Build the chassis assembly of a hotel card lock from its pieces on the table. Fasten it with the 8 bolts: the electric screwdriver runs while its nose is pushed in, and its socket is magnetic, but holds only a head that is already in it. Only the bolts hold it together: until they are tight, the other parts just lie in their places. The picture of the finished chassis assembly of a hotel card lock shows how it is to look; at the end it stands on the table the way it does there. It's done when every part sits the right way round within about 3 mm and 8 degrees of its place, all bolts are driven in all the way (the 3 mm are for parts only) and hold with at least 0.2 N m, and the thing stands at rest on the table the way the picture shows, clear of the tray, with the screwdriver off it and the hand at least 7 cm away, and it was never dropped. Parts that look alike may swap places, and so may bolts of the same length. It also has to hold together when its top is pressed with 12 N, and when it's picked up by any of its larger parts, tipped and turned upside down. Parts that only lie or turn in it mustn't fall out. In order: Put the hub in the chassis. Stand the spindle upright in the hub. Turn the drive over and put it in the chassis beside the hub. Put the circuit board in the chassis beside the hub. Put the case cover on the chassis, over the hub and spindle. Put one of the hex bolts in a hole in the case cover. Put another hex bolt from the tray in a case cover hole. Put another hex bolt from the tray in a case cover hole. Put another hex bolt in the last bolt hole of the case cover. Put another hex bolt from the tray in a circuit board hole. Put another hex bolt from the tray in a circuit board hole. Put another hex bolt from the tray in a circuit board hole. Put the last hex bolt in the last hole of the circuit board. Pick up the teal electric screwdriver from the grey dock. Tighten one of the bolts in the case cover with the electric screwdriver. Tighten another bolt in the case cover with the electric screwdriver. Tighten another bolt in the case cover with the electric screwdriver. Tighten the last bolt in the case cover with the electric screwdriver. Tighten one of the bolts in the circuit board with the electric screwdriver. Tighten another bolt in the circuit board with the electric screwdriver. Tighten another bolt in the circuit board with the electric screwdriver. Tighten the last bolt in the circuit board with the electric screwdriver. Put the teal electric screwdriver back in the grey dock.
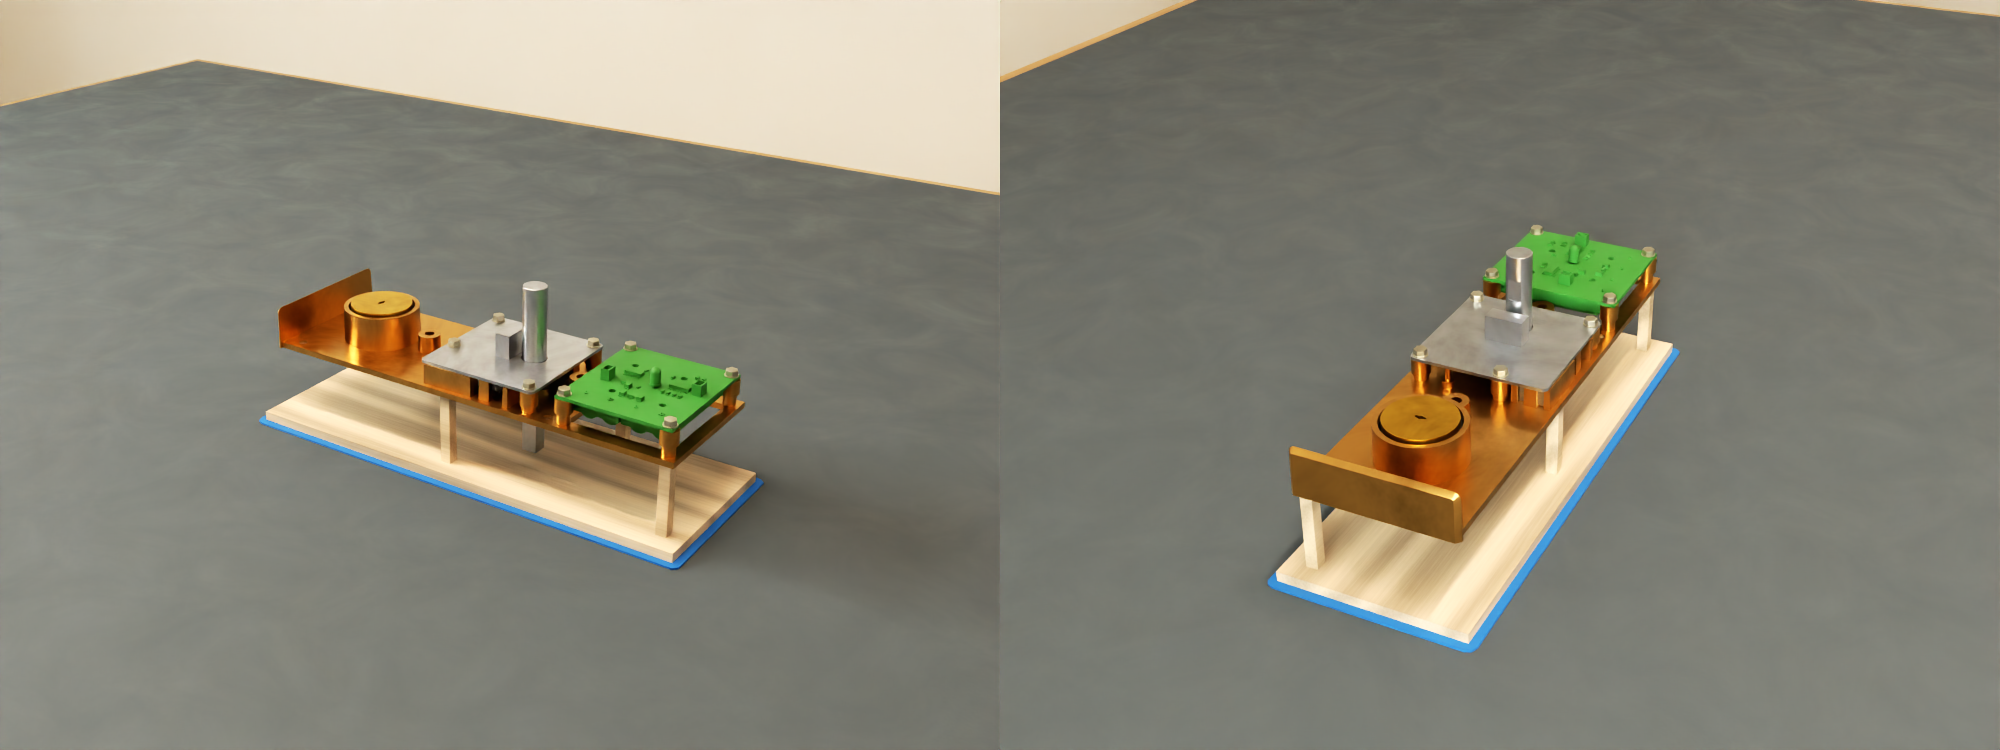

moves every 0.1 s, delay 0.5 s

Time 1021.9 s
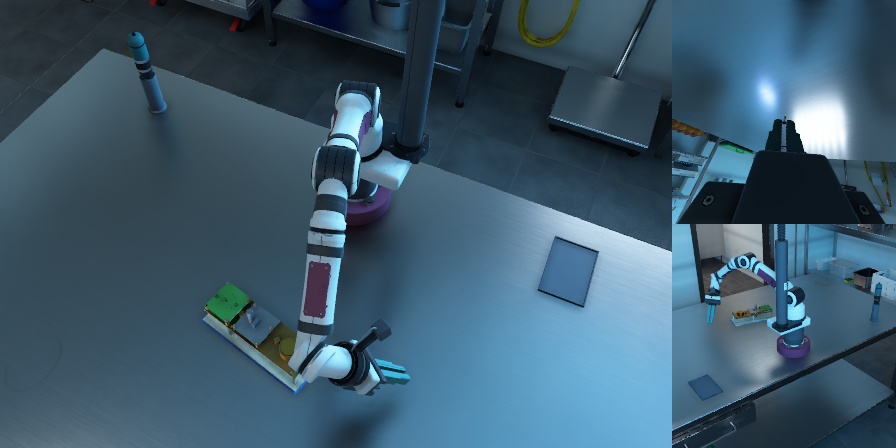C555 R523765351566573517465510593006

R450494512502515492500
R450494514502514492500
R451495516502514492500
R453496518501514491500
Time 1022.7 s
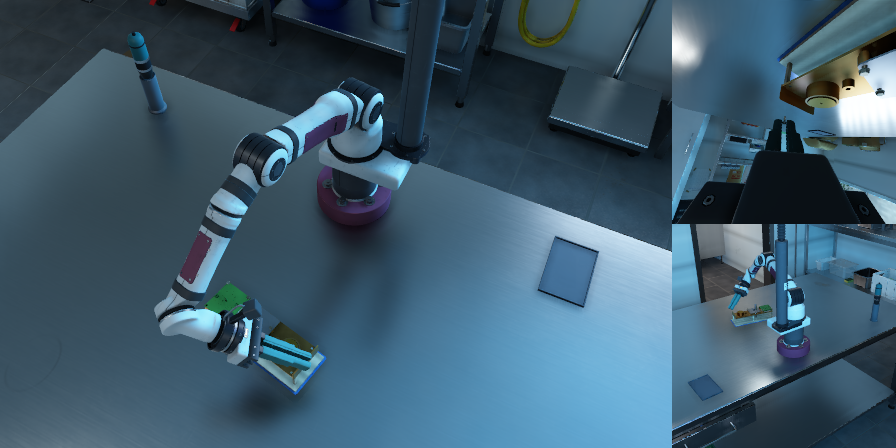C555 R483761357582556491506507600006

R462497526499514491500
R464497528499513492500
R467499529499512492500
R473503526499510493500
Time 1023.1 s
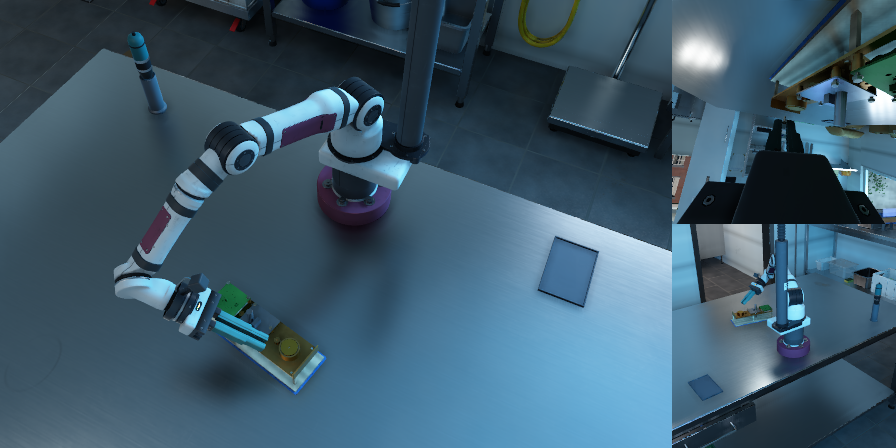C555 R464759366585545473528504596006

R479508523498509494500
R484511518499507496500
R489512512499504498500
R494511506500502499500
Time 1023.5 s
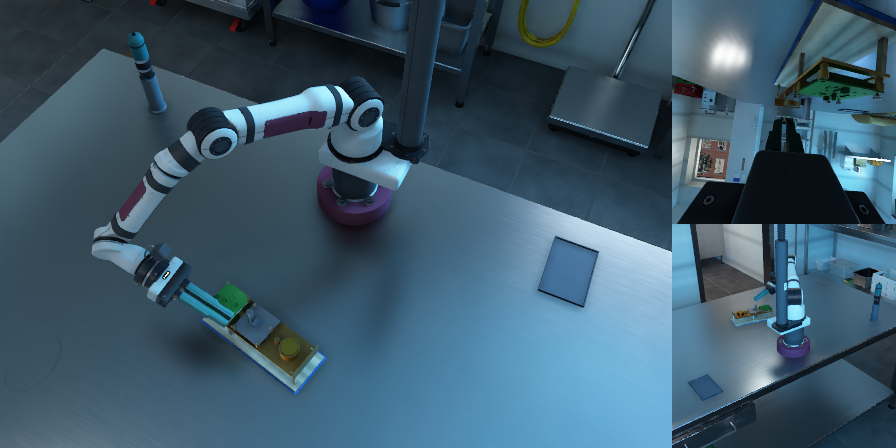C555 R448758377583534456547501588006

R498509503
R500506501
hold
hold
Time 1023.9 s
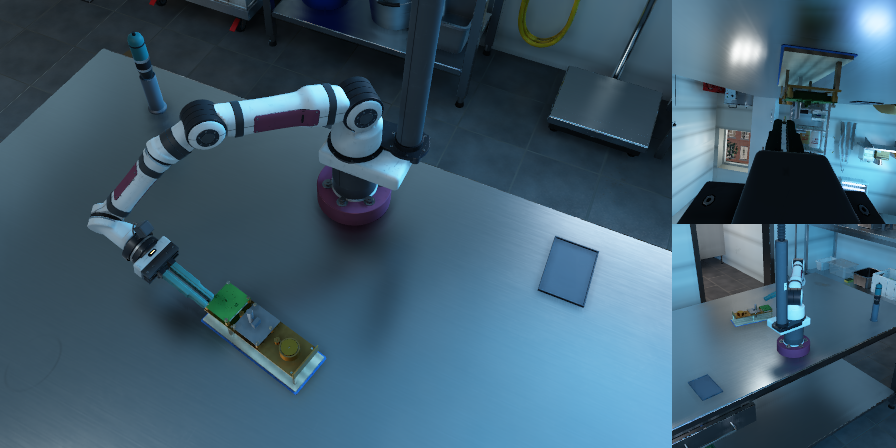C555 R438762387579526445557499582006

hold
hold
hold
hold
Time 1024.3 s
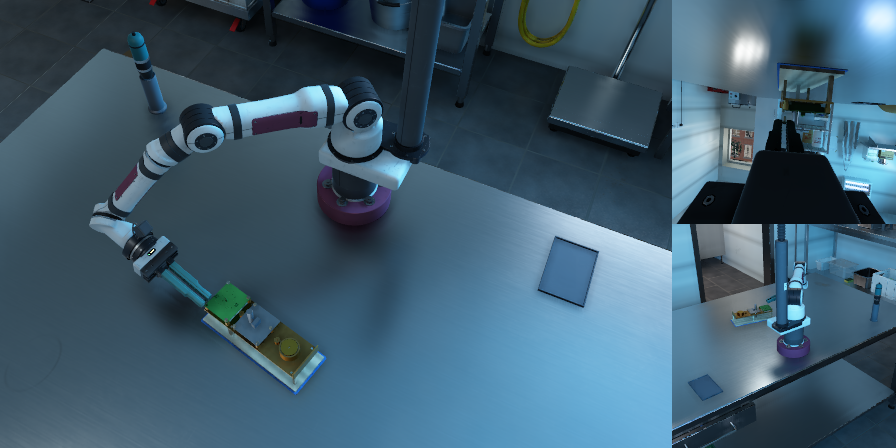C555 R438764387579526444558498581006

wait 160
R500501500
R500502500501500502500
R500503499502500503500
R500503499502499502500
R500503500501499501500
hold
R500502500
R500502500
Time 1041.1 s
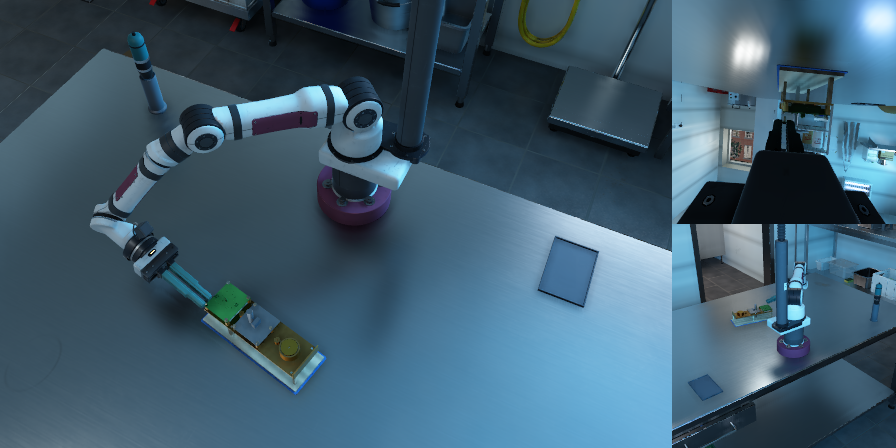C555 R438765387578529445558498581006

R500502500
R500502500
hold
R500503501
